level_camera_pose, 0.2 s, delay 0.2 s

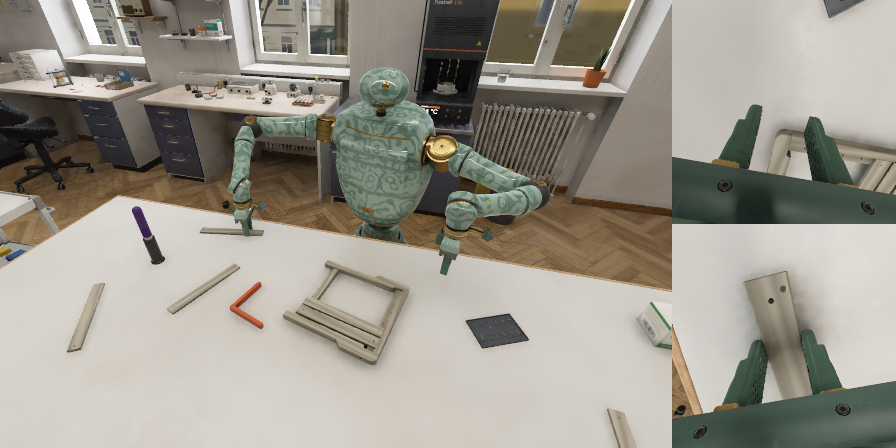R -364 807 1074, 0 100 0, -8 0 -100, 33. L 335 669 715, 0 100 -1, -47 -1 -88, 41. Base. Camera 823, 0 58 81, 100 0 0
R409702519500600500492500400033 L584667429500600499453499412041 B500500500

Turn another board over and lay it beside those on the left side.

R410695518502600499492499400000 L582667429497600501451499413058
